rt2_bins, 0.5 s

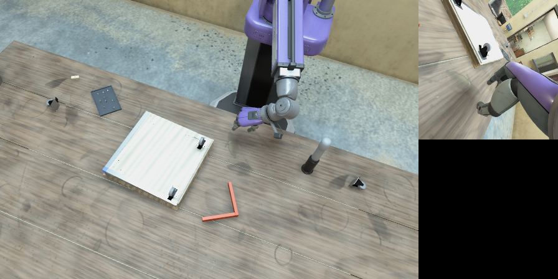R 503 12 77, -20 -17 -97, 34 -94 9, 27, tips 15 16 122, 15 80 123, 6 36 87, -8 31 78, -18 33 70. Base. Camera 1227 80 1107, -51 -14 -85, -35 94 5

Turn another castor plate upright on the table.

0 97 196 112 117 154 191 190 128 131 128 128 127 128 128 128 128 128 128 128 128 128 128 128 128 128
